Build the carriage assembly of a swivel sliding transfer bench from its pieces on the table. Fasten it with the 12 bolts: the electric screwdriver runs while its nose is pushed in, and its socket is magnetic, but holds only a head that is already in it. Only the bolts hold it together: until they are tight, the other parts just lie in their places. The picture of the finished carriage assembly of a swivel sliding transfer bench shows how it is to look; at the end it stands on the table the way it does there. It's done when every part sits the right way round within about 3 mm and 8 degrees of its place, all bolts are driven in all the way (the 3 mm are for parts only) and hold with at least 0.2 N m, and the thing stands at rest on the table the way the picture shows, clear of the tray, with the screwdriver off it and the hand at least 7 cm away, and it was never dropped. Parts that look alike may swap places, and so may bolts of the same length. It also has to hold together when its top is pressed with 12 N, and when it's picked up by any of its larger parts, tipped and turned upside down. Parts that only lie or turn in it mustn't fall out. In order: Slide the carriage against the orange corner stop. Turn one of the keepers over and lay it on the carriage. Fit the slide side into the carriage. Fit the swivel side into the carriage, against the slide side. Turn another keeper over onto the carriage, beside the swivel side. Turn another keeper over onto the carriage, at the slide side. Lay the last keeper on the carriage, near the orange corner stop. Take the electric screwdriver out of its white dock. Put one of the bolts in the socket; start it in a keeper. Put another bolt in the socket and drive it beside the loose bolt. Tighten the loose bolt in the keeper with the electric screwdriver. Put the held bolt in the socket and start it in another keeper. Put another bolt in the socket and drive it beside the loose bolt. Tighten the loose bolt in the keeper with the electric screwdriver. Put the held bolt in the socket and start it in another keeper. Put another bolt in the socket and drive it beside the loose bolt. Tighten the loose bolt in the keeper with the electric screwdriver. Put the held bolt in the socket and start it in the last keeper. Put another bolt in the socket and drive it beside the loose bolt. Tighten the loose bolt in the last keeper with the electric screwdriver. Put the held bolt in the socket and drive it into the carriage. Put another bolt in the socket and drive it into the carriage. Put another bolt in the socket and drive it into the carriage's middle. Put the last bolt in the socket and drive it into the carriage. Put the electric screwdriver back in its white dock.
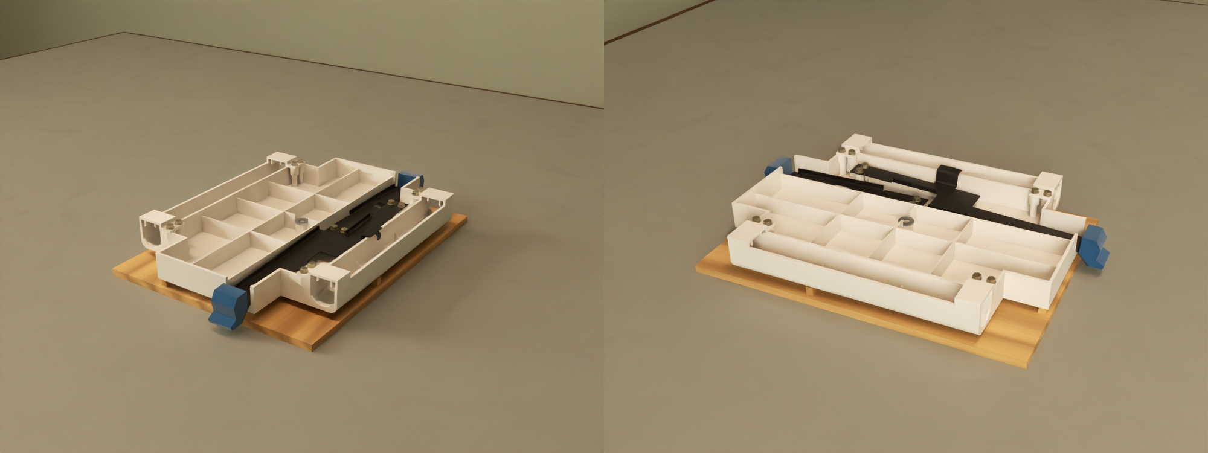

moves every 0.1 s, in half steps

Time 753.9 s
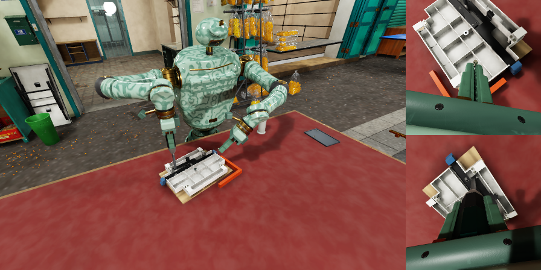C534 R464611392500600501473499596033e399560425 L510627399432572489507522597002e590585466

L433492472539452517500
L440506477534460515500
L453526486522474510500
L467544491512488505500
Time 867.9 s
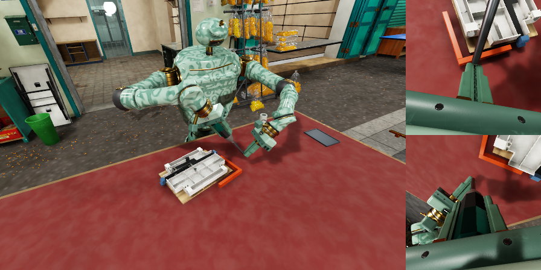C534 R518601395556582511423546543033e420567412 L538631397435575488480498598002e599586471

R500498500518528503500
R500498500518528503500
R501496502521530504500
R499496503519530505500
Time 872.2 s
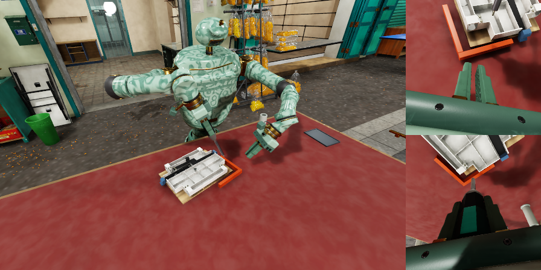C534 R501599397534594507473502596033e413556417 L542634398435575488480498598009e601587473

R399506517492500546500 L535502517500500500503e529502518
R411514514493500541500e483480514 L540500521499500498503
R431526508496500533500 L539500519500500500495e531504521
R453526506496500521500e492498507 L537494516
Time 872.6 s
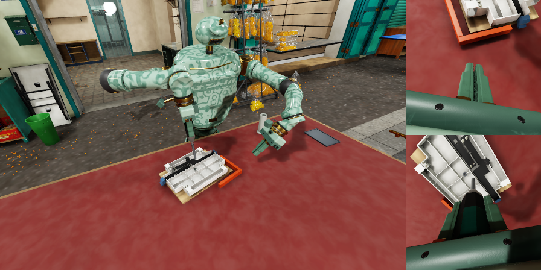C534 R482603399505600502473499596032e409552420 L550634402435575488480499598003e607587477

R472530504498500513500 L532502516500500500495
R491518501 L524494509500500500500
R498510504 L514496508
R499504503
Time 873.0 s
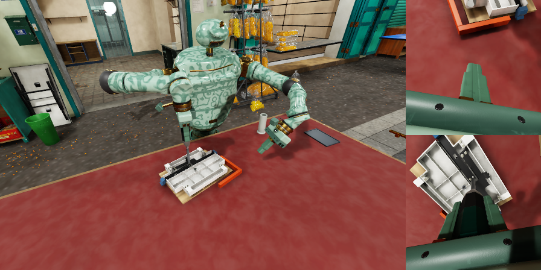C534 R479608399499600501473499596033e408553420 L556634404435575488480499598000e611588480

hold
hold
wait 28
R498498501
hold
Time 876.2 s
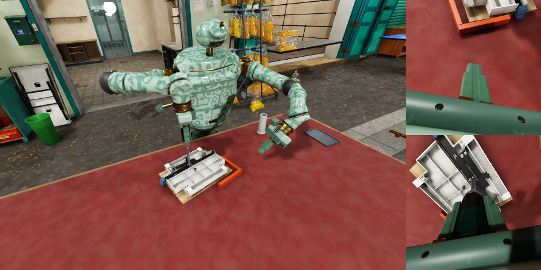C534 R479609399499600501473499596033e408553420 L556634404435575488480498598000e611588480

R497500502
R497502502
R497502502
R499502503
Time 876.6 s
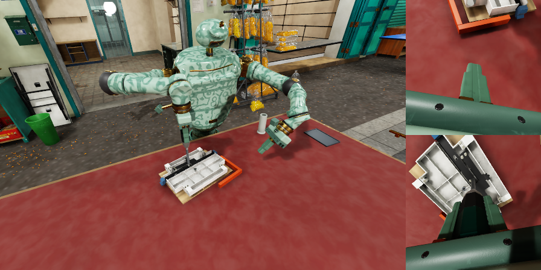C534 R478610399500600501473499596033e408554421 L556634404435575488480498598000e611588480

R501502502
R498502501
hold
R499498503
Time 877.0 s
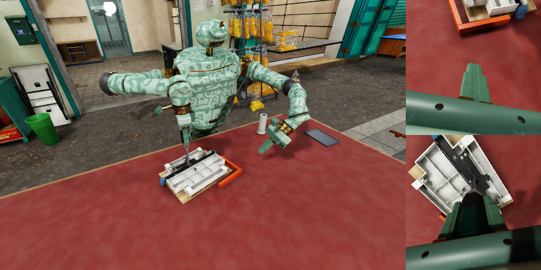C534 R478611399500600501473499596033e407554421 L556634404435575488480498598000e611588480

hold
hold
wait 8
R499498503
R498500501
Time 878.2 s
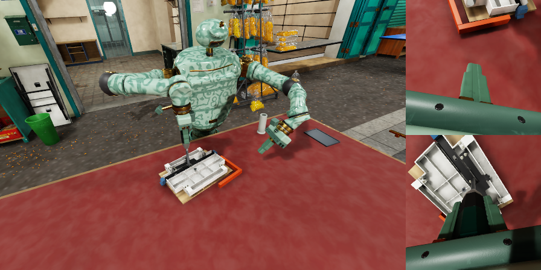C534 R478611399500600501473499596033e407554421 L556634404435575488480498598000e611588480

R498500501
hold
R498498504
R497498502
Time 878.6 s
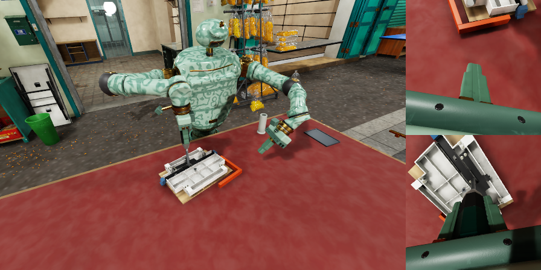C534 R478611399500600501473499596033e407555421 L556634404435575488480498598000e611588480

R497498499
R499498498
R499500498
R500498500
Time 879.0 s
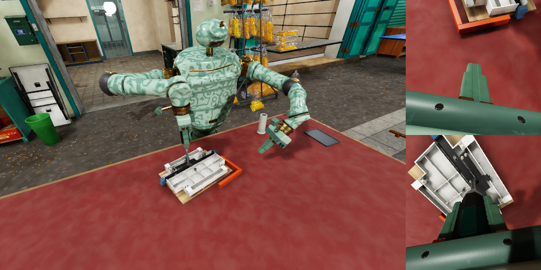C534 R478611399500600502473498596033e407555421 L556634404435575488480498598000e611588480

R501498502
hold
R502498503
hold
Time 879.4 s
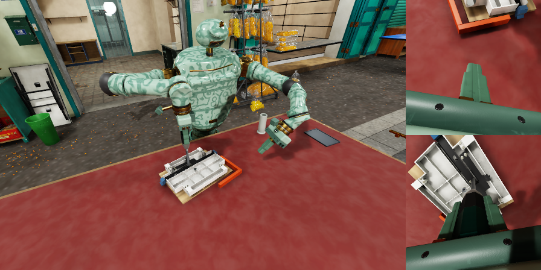C534 R478611399499600501473499596033e408554420 L556634404435575488480498598000e611588480

R500496504
R498496504
R496496500
hold
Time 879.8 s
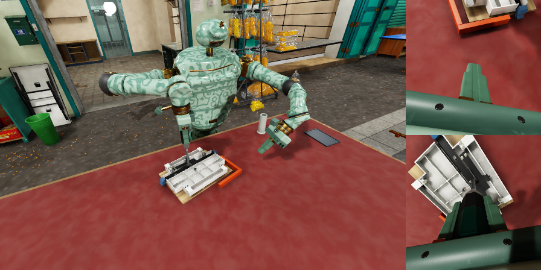C534 R478611399500600501473499596033e407555421 L556634404435575488480498598000e611588480

R497498499501500502500
hold
R501498502
hold
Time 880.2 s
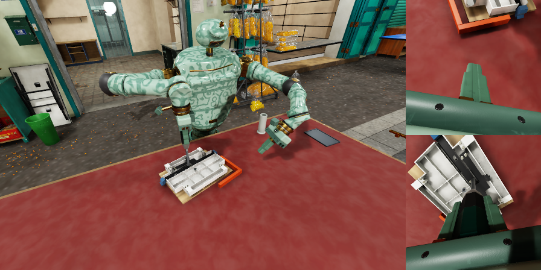C534 R478611399500600501473499596033e407555420 L556634404435575488480498598000e611588480

hold
R498498501
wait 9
R498496501
R498494501
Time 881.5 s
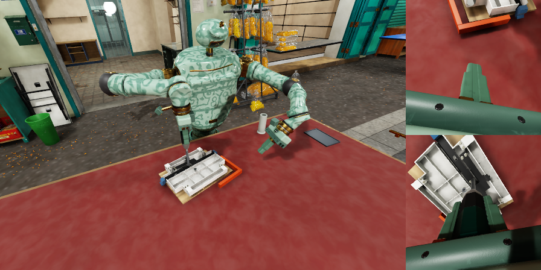C534 R478611399500600502473498596033e407555420 L556634404435575488480498598000e611588480

hold
R498494501
hold
hold
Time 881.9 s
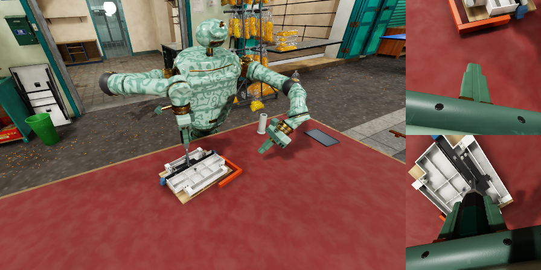C534 R478611399500600502473498596033e407554421 L556634404435575488480498598000e611588480

hold
hold
hold
R499496503
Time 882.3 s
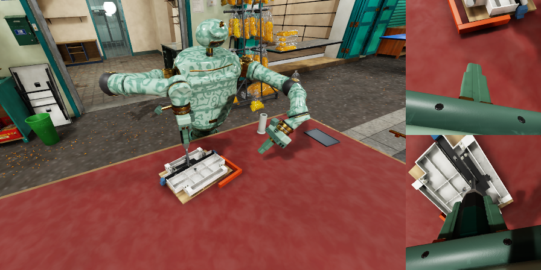C534 R478611399500600502473498596033e407554421 L556634404435575488480498598000e611588480

hold
hold
hold
hold
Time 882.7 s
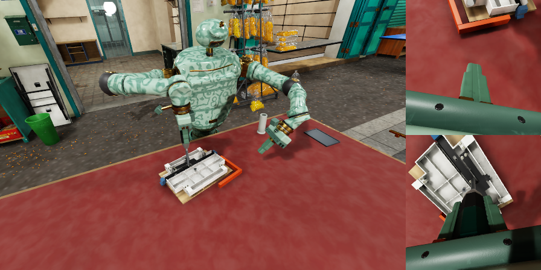C534 R478610399500600502473498596033e407554421 L556634404435575488480498598000e611588480

hold
hold
hold
hold
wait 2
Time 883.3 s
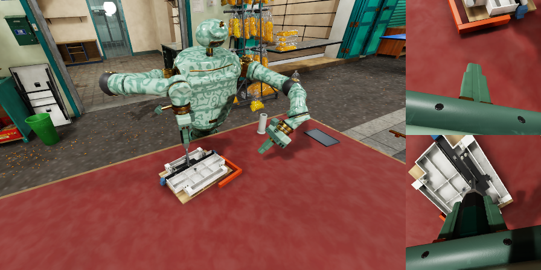C534 R478610399500600502473498596033e407554421 L556634404435575488480498598000e611588480

hold
hold
hold
hold
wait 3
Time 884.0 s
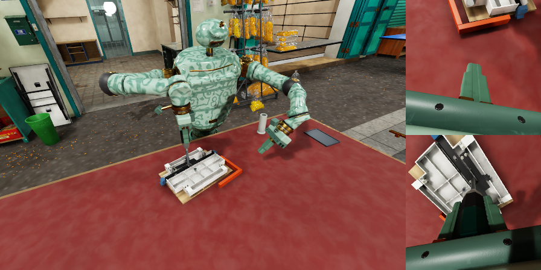C534 R478610399500600502473498596033e407554421 L556634404435575488480498598000e611588480

hold
hold
hold
hold
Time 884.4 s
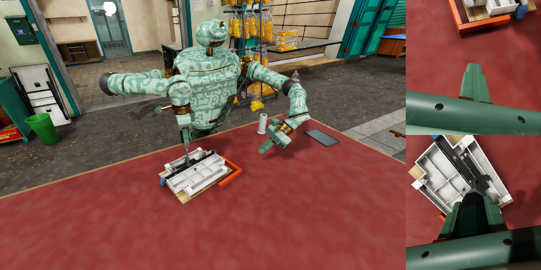C534 R478610399500600501473498596033e407554421 L556634404435575488480498598000e611588480

hold
hold
hold
hold
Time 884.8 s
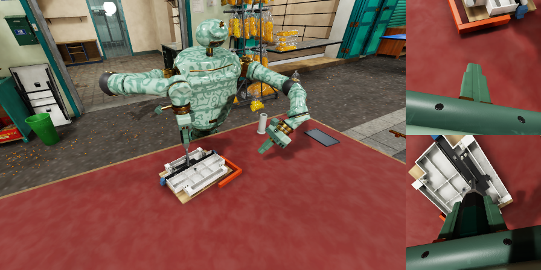C534 R478610399500600502473498596033e407554421 L556634404435575488480498598000e611588480

hold
R500498500
R501500502
R502502503
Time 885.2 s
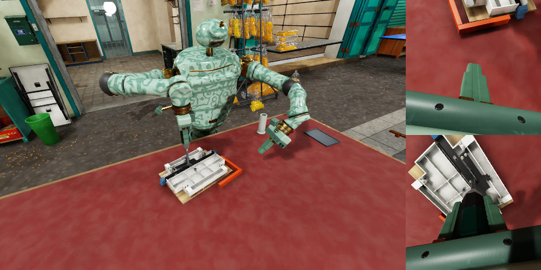C534 R478611399499600502473498596033e408554420 L556634404435575488480498598000e611588480

hold
R499500503
R498498501
hold
